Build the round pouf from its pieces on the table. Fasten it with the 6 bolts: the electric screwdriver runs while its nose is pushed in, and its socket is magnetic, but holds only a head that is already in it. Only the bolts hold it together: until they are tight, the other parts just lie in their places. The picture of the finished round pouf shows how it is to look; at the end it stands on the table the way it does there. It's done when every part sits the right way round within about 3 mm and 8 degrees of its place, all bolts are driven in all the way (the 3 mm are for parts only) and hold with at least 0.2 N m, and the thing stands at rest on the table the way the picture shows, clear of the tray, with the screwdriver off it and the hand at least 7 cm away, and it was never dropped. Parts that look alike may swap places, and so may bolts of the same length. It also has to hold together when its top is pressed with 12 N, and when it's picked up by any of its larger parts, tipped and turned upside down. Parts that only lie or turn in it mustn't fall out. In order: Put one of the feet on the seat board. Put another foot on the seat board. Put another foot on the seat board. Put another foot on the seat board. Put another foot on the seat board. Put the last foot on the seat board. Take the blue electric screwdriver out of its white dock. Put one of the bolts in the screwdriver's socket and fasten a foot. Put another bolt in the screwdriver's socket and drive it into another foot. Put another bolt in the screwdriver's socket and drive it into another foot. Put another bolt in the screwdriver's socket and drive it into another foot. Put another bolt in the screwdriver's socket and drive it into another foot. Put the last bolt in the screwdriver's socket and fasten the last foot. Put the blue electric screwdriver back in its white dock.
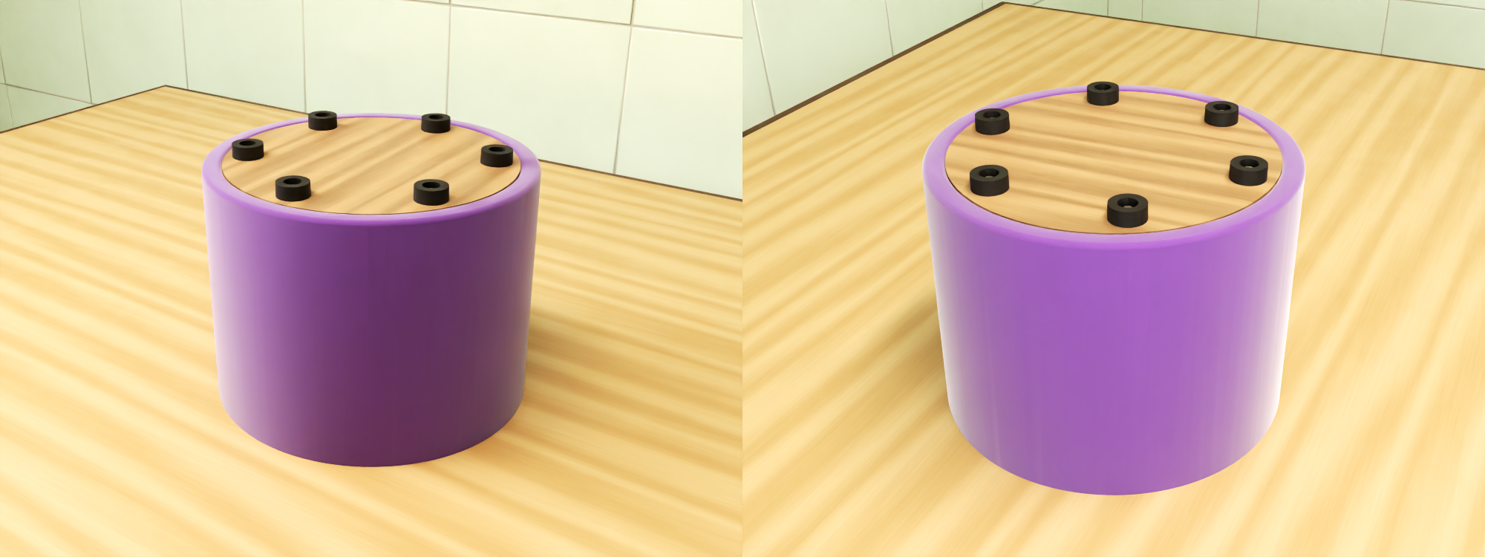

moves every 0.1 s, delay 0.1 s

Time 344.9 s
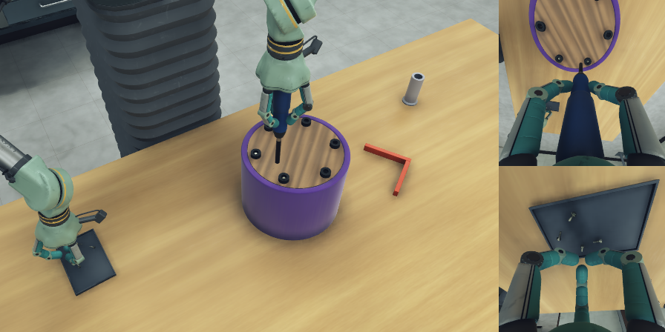C549 R395736384486599494487493401011t500486633i512507633m488507632e358632418 L516651411500600499597499476022t500519647i519487647m487493646e533590481

hold
hold
Li469522477
hold
hold
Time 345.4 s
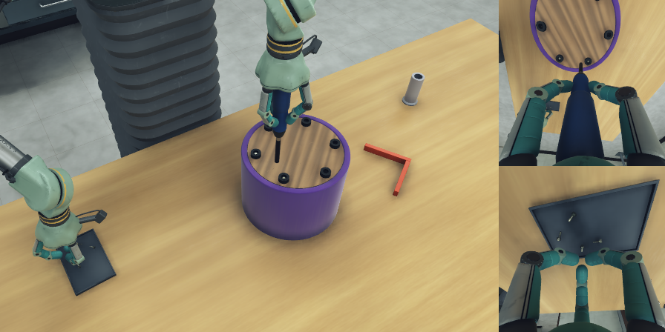C549 R395736384486599494487493401011t500486633i512507633m488507632e358632418 L516651411500600499597500476022t500519647i519487647m487493646e533590481

Lm529514478
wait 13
Li469522477
hold
hold
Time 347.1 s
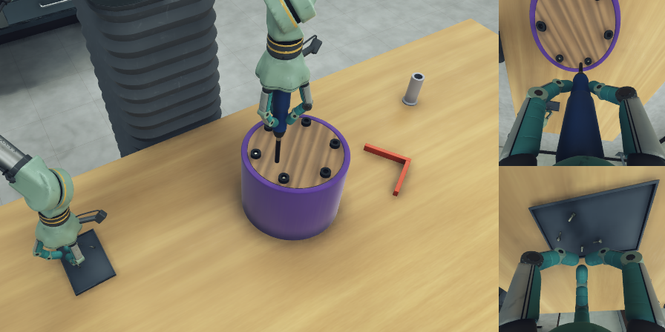C549 R395736384486599494487493401011t500486633i512507633m488507632e358632418 L516651411500600499597500476022t500519647i519488647m487493646e533590481

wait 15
Li469523477
hold
Lm529514478
Li469522476
hold
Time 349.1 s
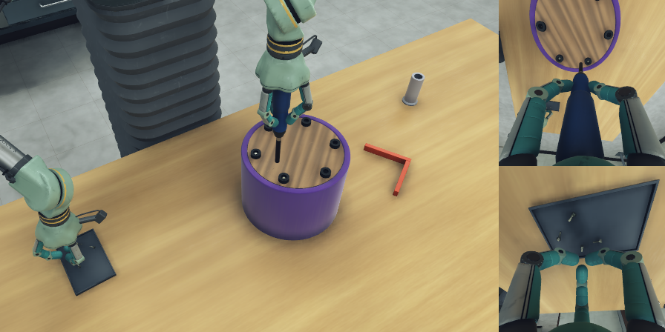C549 R395736384486599494487493401011t500486633i512507633m488507632e358632418 L516651411500600499597500476022t500519647i519488647m487493646e533590481

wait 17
R500499502
R500500501
R500503501
R499506502
R499508502
R499508502500501500500
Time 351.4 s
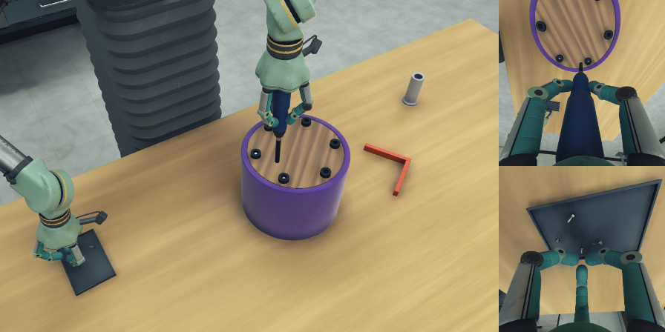C549 R395737384486599494487493401011t500486633i512507633m488507632e359633418 L516651411500600499597500476022t500519647i519488647m487493646e533590481

R500507501
R500506501
R500505502
R500503502
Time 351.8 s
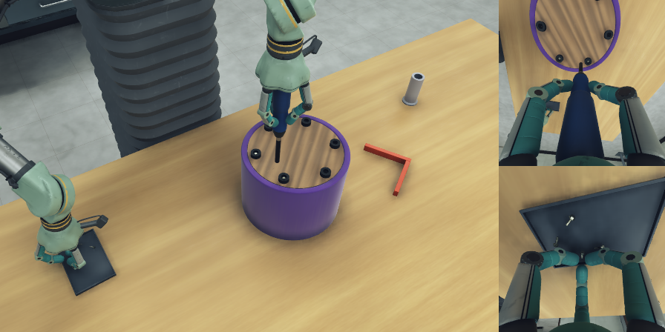C549 R395740384486599495486493401011t500486633i512507633m488507632e360635419 L516651411500600499597500476022t500519647i519488647m487493646e533590481

hold
hold
hold
Rm499501501
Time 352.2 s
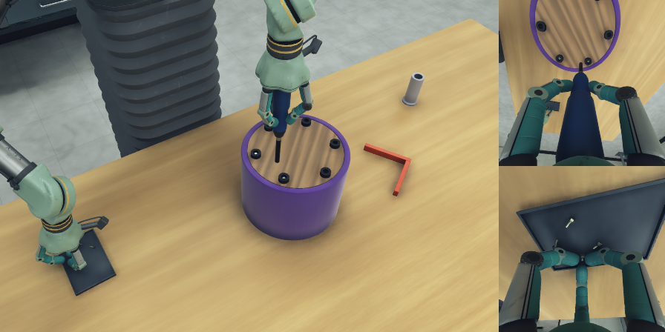C549 R395742384486599495487493401011t500486633i512507633m488507632e360636419 L516651411500600499597500476022t500519647i519488647m487493646e533590481

hold
hold
hold
Rt500505500i496497500m503498501
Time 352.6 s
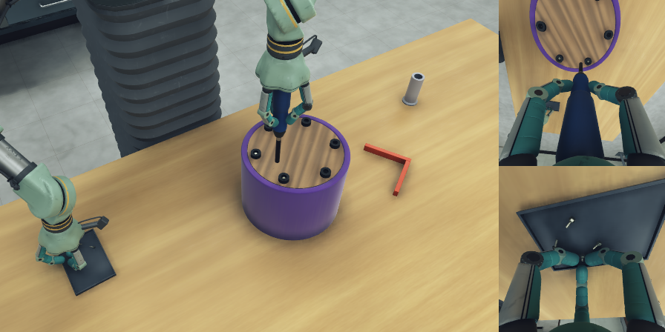C549 R395742384486599495487493401011t500486633i512507632m488507632e360636419 L516651411500600499597500476022t500519647i519488647m487493646e533590481

hold
Rt500505500i496497500m504498501
Rt500505500i495498500m504498501
Rt500505500i495498500m504498500
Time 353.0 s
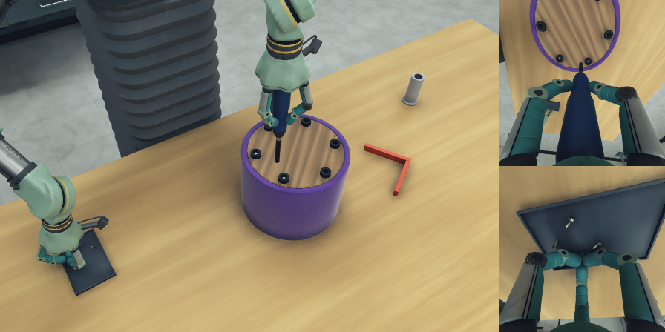C549 R395742384486599495487493401003t500491633i509505633m491505632e360636419 L516651411500600499597500476022t500519647i519488647m487493646e533590481

Rt500500499i499500500m504498501
Rt500502498i497498497m502499498
Rt500504497i495496495m504498496
Ri495497496
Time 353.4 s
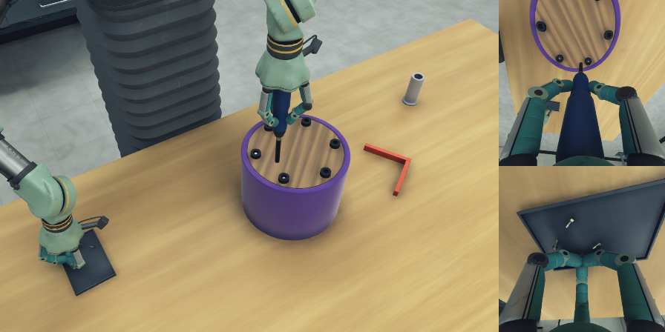C549 R395742384486599494487493401000t500492633i507504633m494504633e360636419 L516651411500600499597500476022t500519647i519488647m487493646e533590481

Rm504497497
hold
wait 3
R499498501
R499496501 Li468522476
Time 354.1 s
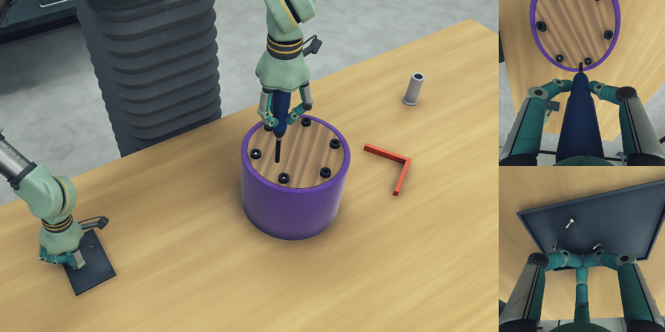C549 R395742384487599495487493401000t500493633i507504633m494504632e360636419 L516651411500600499597500476022t500519647i519488647m487493646e533590481

R500493501
R501489501
R501484501t500504497
R501481502
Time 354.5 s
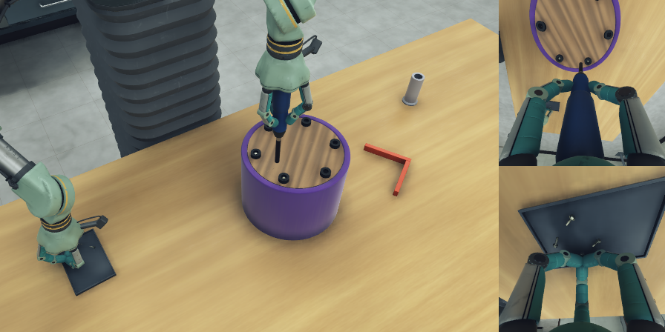C549 R395740384486599495487493401000t500493633i507505633m494504632e360635419 L516651411500600499597500476022t500519647i519488647m487493646e533590481

R501480502
R501482502
R501486502
hold
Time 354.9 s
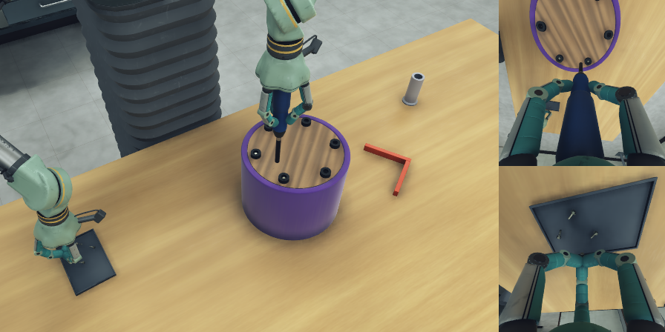C549 R395735384486599494487493401000t500493633i507505633m494504632e357631418 L516651411500600499597500476022t500519647i519488647m487493646e533590481

R500495501
hold
hold
hold
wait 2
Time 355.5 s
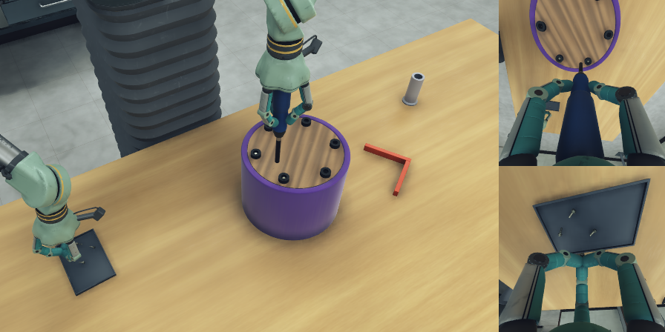C549 R395733384486599495487493401000t500493633i507505633m494504632e357630418 L516651411500600499597500476022t500519647i519488647m487493646e533590481

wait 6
R502498503500500499500 Lt500475486
R506497505501500498500
R512494508502499495500 L499498503499500501500
R522491510504499491500 L497498504499500502500
R531487512506499488500 L493499507497500506500
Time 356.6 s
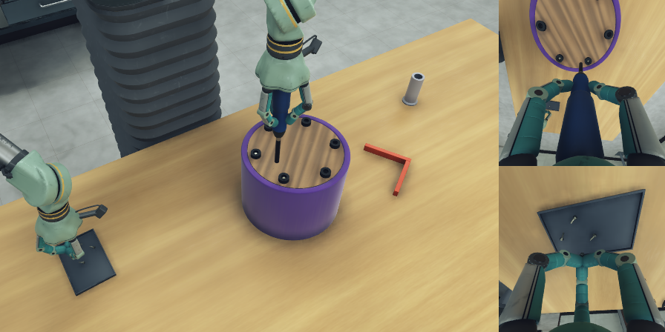C549 R398732385490599496487495401000t500493633i507505633m494504632e356630418 L516651411500600498597500476022t500519647i519488647m487493646e533590482

R539485514508499484500 L488499510495501509500
R545483516509499482500 L483501513493501514500
R546482518509499481500 L478502514492501517500
R547481520509499481500 L476504516491500519500
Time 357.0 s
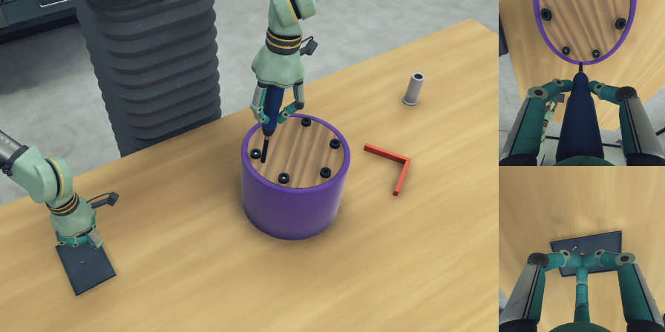C549 R410728389506600504488505401000t500493633i507505633m494504632e356630418 L512651413490599494596508475022t500519647i519488647m487493646e539593485

R546482520509499480500 L474507517491500520500
R546483519509499480500 L473511518491500521500m528514479
R545484518508499480500 L473515517491500520500
R546485518508499480500 L474519514491500518500
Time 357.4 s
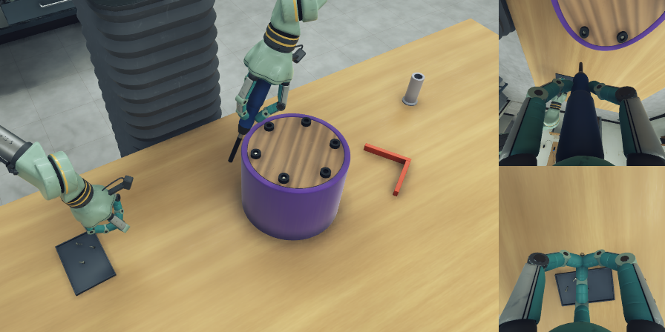C549 R429721397532593517493520402000t500493633i507504633m494504632e356632419 L501655419464592482591530472022t500519647i519488647m487493646e548605494

R546486518508499480500 L475520509493500514500
R546486519509499480500 L477521504495500510500
R545486519509499480500 L479521498497500506500i468523475
R543486518508499481500 L481522495
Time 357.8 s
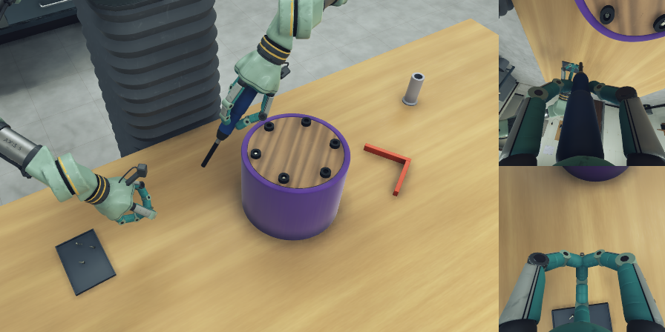C549 R446716403553581526500531405000t500493633i507504633m494504632e359638420 L492662421450583475585542470022t500519647i519488647m487493646e551619500

R539487515507500483500 L483521493
R532488513505500486500 L486518495i468522475
R523490510504500490500 L490512497
R514492507502500494500 L494507499
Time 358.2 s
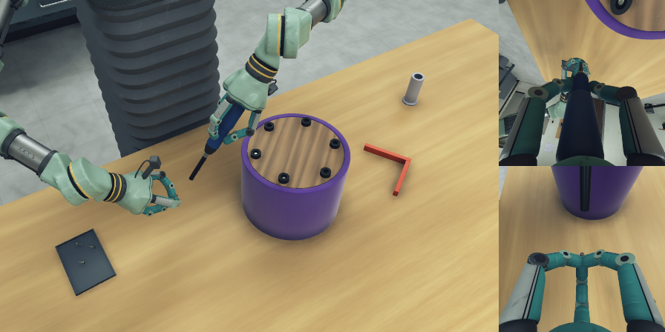C549 R460712408567566533507538408000t500493633i507504633m494504632e364645422 L486670418449582474585543469022t500519647i520488647m487493646e548625497

R507495504501500497500
R503497503
hold
hold
hold
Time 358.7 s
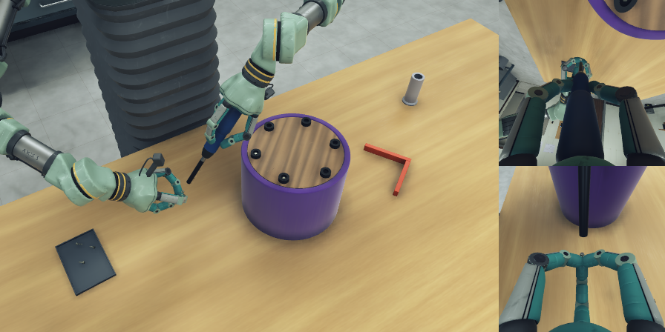C549 R463711409570563534509539408000t500493633i507504633m494504632e365647422 L485672418449582474585543469022t500519647i520488647m487493646e546627496

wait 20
L500499502501498501500
L498501501503495502500
L497505500507490503500
L494508500510484504500
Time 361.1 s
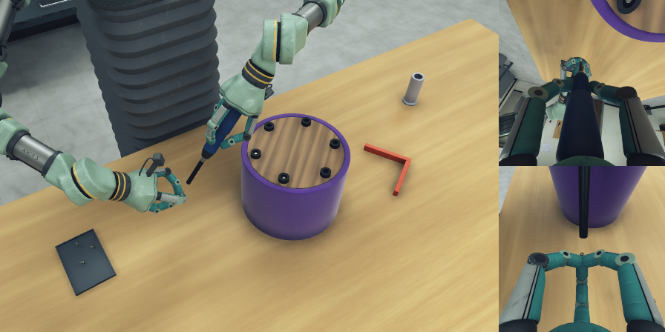C549 R463711409570563534509539408000t500493633i507504633m494504632e365647422 L485672418449582474585545473022t500519647i520488647m487493646e546627496

L494510500512479506500
L494510501514477507500
L496507501513478506500
R500497501 L498504501511482505500
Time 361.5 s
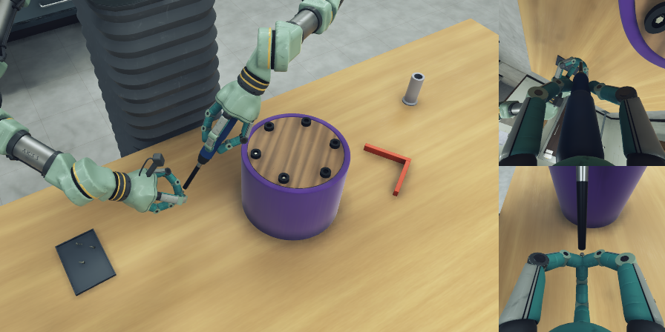C549 R463711409570563534509539408000t500493633i507504633m494504632e365647422 L483677417449582474585553502022t500519647i520488647m487493646e544630496

L500502501511481505500
L501501502515475507500t501475486m527514480
R500498502 L501500502517471508500t501475486
L501500502517472508500t501475486
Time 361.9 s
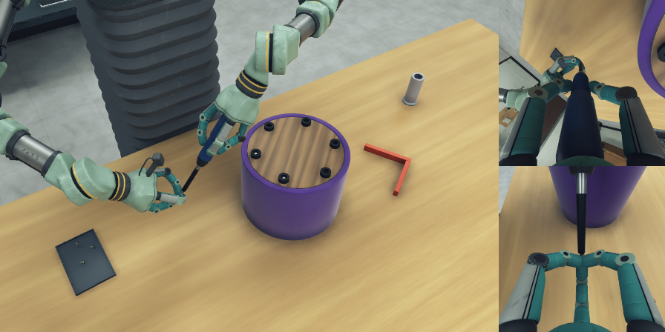C549 R463711409570563534509539408000t500493633i507504633m494504632e365646422 L482678417450583474576556533022t500519647i519488647m487493646e543633495

L500500501508486504500t501475486
L499499500494509497500t501475486
L498498500482530492500t501475486
Ri495496496 L497496501475541488500t501475486
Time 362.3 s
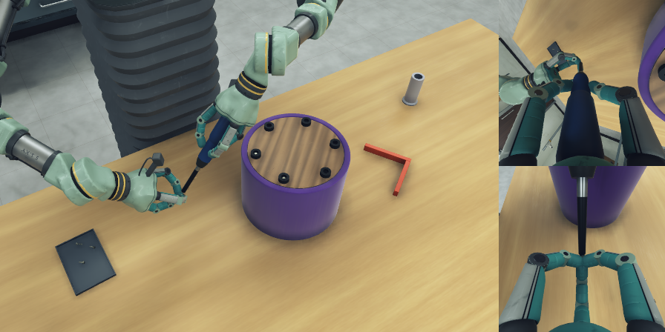C549 R462711409570563534509539408000t500493633i507505633m494504632e365646422 L482679417450583474568556548022t500519647i519488647m487493646e542634495

L497496502473544488500t501474486
L498497503473544487500t501475486
L499497503474543488500t501475486
L499498504474543488500t501475486
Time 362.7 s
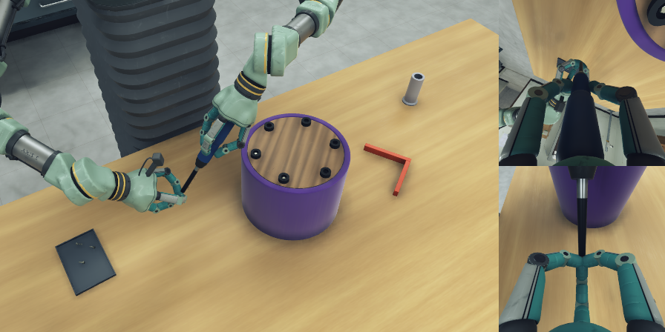C549 R462711409570563534509539408000t500493633i507505633m494504632e365646422 L481678416449582474586548482022t500519647i519488647m487493646e543631495

L499499504474543488500t501474486
L499499504474544488500t501474486
L500499503474544488500t501475486
L500499503474544488500t501475486
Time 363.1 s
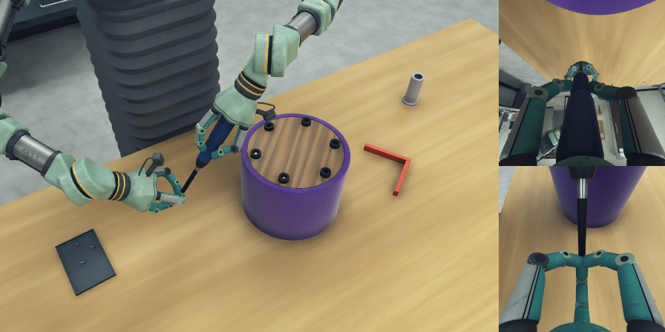C549 R462711409570563534509539408000t500493633i506505633m494504632e365646422 L481678417448582475567521429022t500519647i519488647m487493646e544629495

L500499502483528492500t501474486
L499498501500500500500t501474486
L500497500516474507500t501474486m527513480
L500498500525460511500t501475486
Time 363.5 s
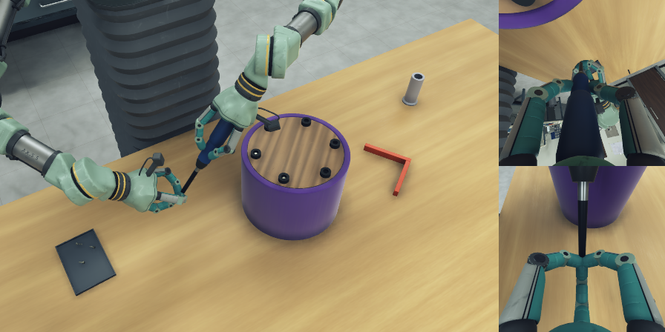C549 R463711409570563534509539408000t500493633i507504633m494504632e365646422 L481679417447581476549506413022t500519647i519488647m487493646e544628494

L501499501527456512500t501475485
L501499501527456512500t501475485
L502499502526457512500t501475485
L502500502526457512500
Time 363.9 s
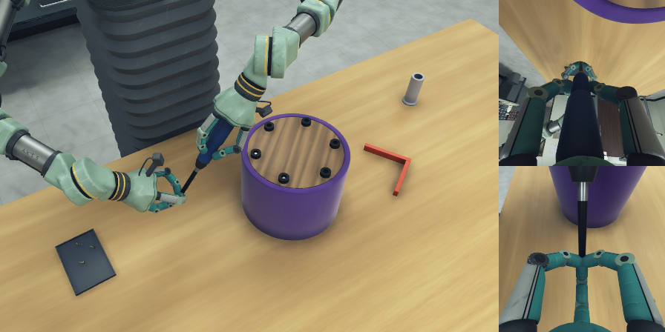C549 R463711409570563534509539408000t500493633i507504633m494504632e365646422 L481679416448582475581538456022t500519647i519488647m487493646e543630494

L502500502526457512500
L502500502527456512500t501475486
L501499502527456512500t501475486
L501499502527457512500t501475486
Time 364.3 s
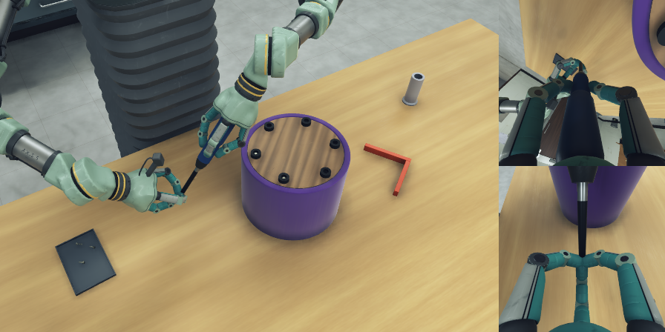C549 R463711409570563534509539408000t500493633i506505633m494504632e365646422 L482679416450582474582555516022t500519647i519488647m487493646e543632495

L501499502t501475486
L500499502500501500500t501475486
L499498501484526492500t501475486i468523474
L498497501476540488500t501475486
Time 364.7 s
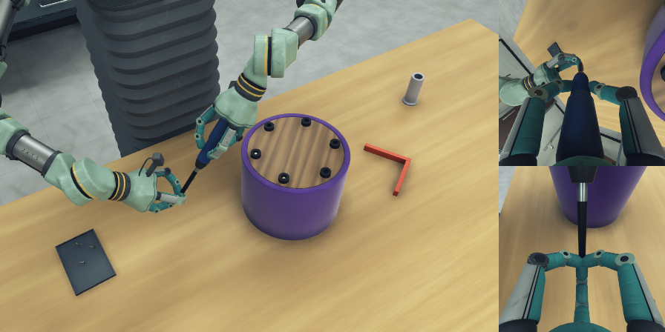C549 R463711409570563534509539408000t500493633i506505633m493504632e365646422 L482680416450583474569556547022t500519647i519488647m487493646e542634495

L498496502474544487500t501475486
L499496503474544488500t501475486
L500495503479535490500t501475486
L501493504487521494500t501475486
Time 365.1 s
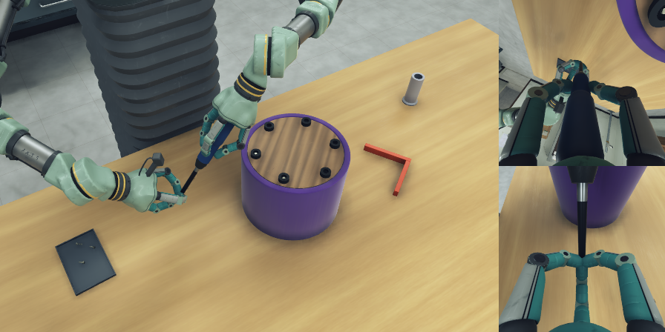C549 R463711409570563534509539408000t500493633i506504633m493504632e365646422 L481679416449582475586548483022t500519647i519488647m487493646e543631495

L503490504t501475486
Rm504498497 L505487505t501475486
L507483504t501475486m527513481
L508480503t501475486
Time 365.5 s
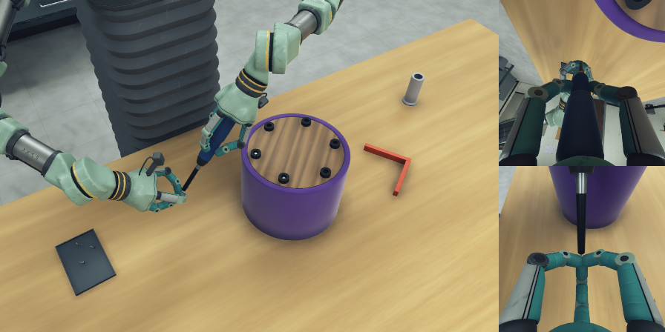C549 R463710409570563534509539408000t500493633i507503633m494504632e365646422 L482677417449582474585543469022t500519647i519488647m487493646e544629495

R501499502 L506482502t501475486
R501499502 Lt501475486
Lt501475486
L501497502t501475486
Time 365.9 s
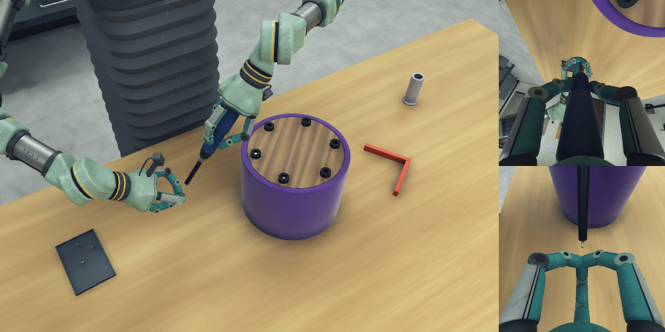C549 R463711409570563534509539408000t500494632i506503632m494504632e365646422 L484672417449582475585543469022t500519647i519488647m487493646e546626496

Lt501475486
Lt501475486
Lt501475486
Lt501475486
Lt501475486
Lt501475486
Lt501475486
Lt501475486
